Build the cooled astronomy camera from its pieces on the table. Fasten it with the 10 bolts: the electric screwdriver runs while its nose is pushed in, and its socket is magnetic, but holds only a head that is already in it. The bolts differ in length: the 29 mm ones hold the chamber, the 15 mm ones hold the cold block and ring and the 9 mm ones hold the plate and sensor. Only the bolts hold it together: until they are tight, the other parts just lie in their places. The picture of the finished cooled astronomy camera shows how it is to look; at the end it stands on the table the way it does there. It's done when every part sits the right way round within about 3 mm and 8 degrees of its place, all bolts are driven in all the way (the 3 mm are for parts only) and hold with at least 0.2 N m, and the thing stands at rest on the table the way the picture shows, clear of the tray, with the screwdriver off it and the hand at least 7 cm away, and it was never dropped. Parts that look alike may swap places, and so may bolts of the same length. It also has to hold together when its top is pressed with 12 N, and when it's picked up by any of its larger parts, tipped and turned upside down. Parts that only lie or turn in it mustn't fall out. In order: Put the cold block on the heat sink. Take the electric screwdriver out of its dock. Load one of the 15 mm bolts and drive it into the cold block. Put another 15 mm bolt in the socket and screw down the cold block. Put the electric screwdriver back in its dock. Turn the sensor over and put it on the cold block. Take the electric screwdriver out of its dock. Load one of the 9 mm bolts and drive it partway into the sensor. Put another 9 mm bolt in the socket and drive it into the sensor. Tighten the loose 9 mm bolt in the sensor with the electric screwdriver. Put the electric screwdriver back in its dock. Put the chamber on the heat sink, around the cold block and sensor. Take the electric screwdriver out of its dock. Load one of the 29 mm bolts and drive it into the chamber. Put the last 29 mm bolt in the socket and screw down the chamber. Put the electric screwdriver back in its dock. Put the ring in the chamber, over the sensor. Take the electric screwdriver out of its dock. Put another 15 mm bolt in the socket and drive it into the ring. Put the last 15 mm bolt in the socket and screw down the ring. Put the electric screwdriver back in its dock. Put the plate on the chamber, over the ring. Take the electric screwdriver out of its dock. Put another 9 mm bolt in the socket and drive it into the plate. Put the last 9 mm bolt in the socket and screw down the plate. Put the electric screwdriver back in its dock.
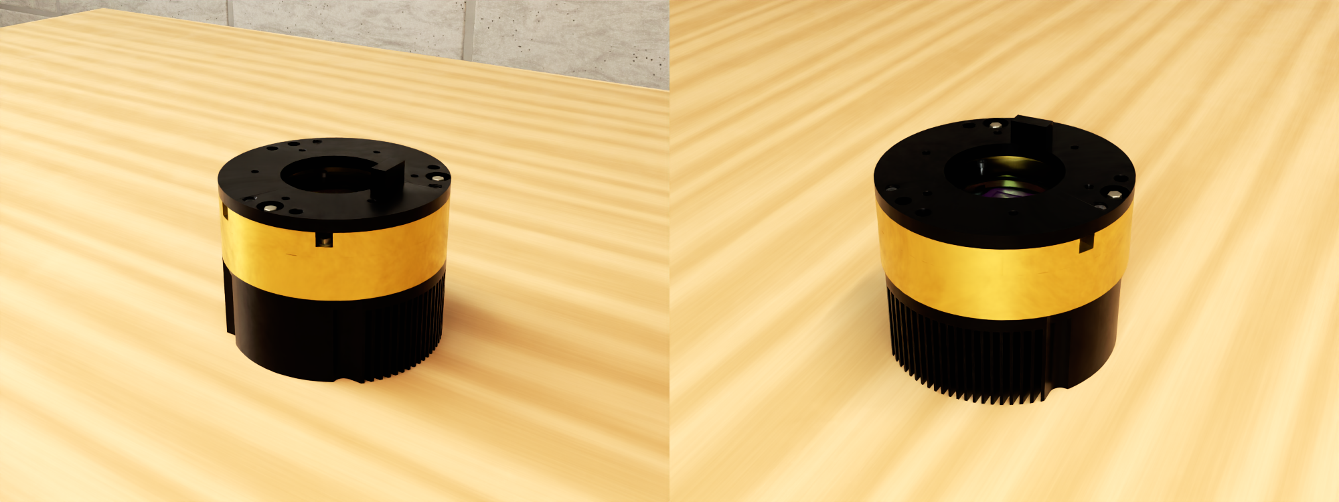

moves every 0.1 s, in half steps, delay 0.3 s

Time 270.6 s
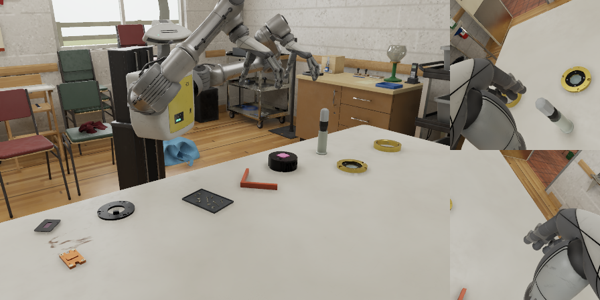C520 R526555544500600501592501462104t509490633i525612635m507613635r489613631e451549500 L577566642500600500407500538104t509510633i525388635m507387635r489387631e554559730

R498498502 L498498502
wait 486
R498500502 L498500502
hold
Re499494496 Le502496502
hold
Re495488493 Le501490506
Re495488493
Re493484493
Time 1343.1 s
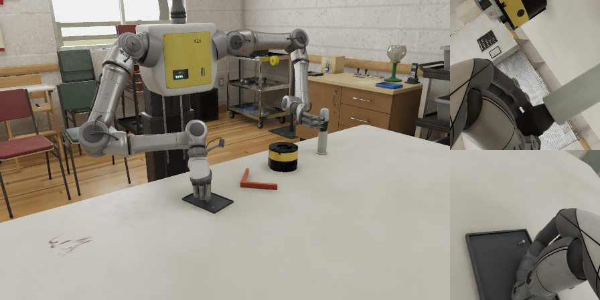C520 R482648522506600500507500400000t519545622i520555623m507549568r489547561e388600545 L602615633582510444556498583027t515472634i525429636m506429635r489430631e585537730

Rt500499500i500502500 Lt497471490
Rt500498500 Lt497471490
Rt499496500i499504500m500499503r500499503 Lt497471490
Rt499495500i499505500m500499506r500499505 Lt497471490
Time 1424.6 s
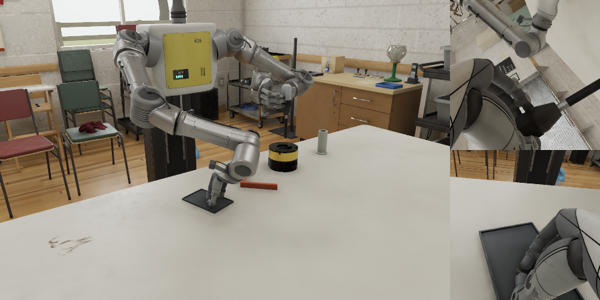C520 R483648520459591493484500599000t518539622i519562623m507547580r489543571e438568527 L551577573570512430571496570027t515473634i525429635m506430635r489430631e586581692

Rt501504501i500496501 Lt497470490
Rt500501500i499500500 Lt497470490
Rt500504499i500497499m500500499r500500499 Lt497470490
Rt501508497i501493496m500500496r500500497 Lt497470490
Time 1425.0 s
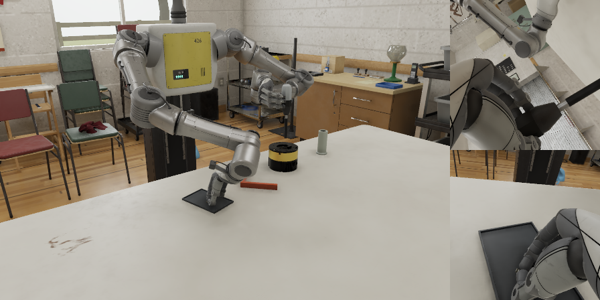C520 R484648520459591493484500599000t519544622i520558623m507547580r489543571e438568527 L551577573570512430571496570027t515473634i525429635m506430635r489430631e586581692

Rt501509497i502491496 Lt497470490
Rt501508497m500500496r500500497 Lt497470490
Ri501493497m500500497r500500497 Lt497470490
Rt501508497m500500497r500500497 Lt497470490
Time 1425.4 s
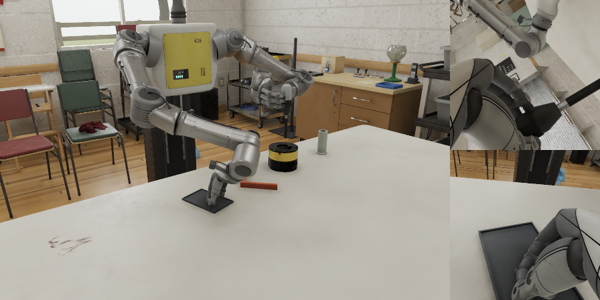C520 R484648520459591493484500599000t519545622i520557623m507547578r489543570e438568527 L551577573570512430571496570027t515473634i525429635m506430635r489430631e586581692

Rt501508497m500500497r500500497 Lt497470490
Rt501508497m500500497r500501497e493548521 Lt497470490
Rt501508497m500500497r500501497 Lt497470490
Rt501508496m500500497r500501497 Lt497470490
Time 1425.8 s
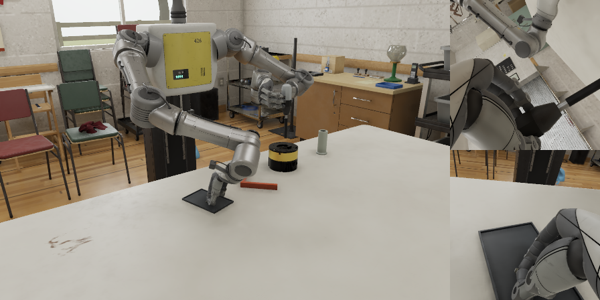C520 R484648520459591493484500599000t519545622i520556623m507547573r489543565e438568527 L551577573570512430571496570027t515473634i525429635m506430635r489430631e586581692

R496500501500500500500t501508496m500500497 Lt497470490
R496498501t501508496m500501498r500501498 Lt497470490
R498494502t501508497m500501498e507488497 Lt497470490
R498484500m500501499r500502499 Lt497470490
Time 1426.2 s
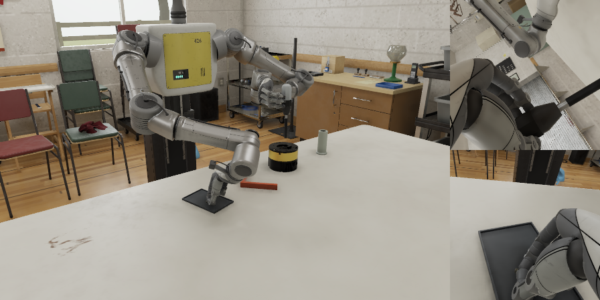C520 R484648520460591494485500599000t519545623i520556623m507547570r489544562e436574529 L551577573570512430571496570027t515473634i525429635m506430635r489430631e586581692

R498476500t501508496e504476488 Lt497470490
R498476502t501508496 Lt497470490m501509497
R498478500t501508496e505478493 Lt497470490
Rt501508496 Lt497470490m500509497
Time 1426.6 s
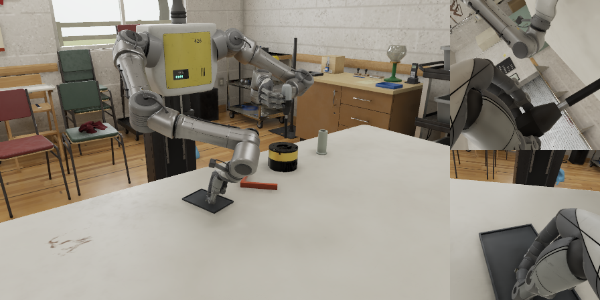C520 R484646520460591494484500599000t519545623i520556624m507548568r489546560e436571527 L551577572570512430571496570027t515473634i525429635m506430635r489430631e586581692

R498496502t501508496 Lt497470490
Rt501508496 Lt497470490
Rt501508496 Lt497470490
Rt501508496 Lt497470490
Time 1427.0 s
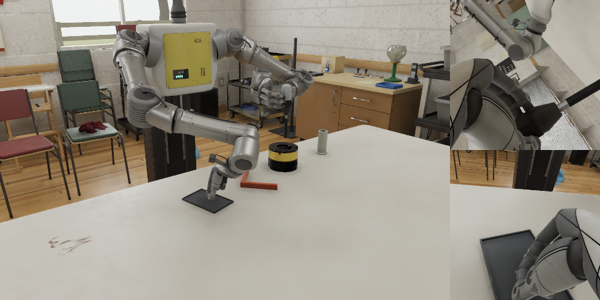C520 R484643520460591493484500599000t519545623i520556623m507548568r489546560e436568526 L551577573570512430571496570027t515473634i526429635m507429635r489430631e586581692

Rt501508496 Lt497470490
Rt501508496 Lt497470490
Rt501508496 Lt497470490
Rt501508496 Lt497470490
Rt501508496 Lt497470490
Rt501508496 Lt497470490
Rt501508496 Lt497470490
Rt501508496 Lt497470490
Rt501508496 Lt498470490
Rt501508496 Lt498470490
Rt501508496 Lt498470490
Rt501508496 Lt498470490
Rt501508496 Lt498470490
Rt501508496 Lt498470490
Rt501508496 Lt498470490
Rt501508496 Lt498470490
Rt501508496 Lt498470490
Rt501508496 Lt498470490
Rt501508496 Lt498470490
Rt501508496 Lt498470490
Rt501508496 Lt498470490
Rt501508496 Lt498470490
Rt501508496 Lt498470490
Rt501508496 Lt498470490
Rt501508496 Lt498470490
R498494502t501508496 Lt498470490
R498492502t501508496e505488497 Lt498470490
R497490504500504500500t501508496 Lt498470490
R497490504500508500500t501508496e503482494 Lt498470490
R497490506500512500500t501508496 Lt498470490
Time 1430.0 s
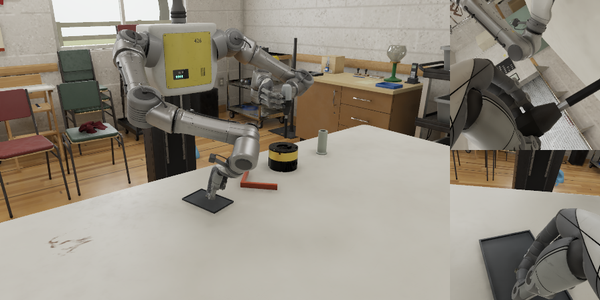C520 R484642520460591494485500599000t519545623i520556623m507548568r489546560e436567526 L551577573570512430571496570027t515473634i526429635m506429635r489430631e586581692

R499492508500516500500t501508496 Lt498470490
R500494512500522500500t501508496 Lt498470490
R502494512500526498500t501508496 Lt498470490
R500496512500530500500t501508496 Lt498470490
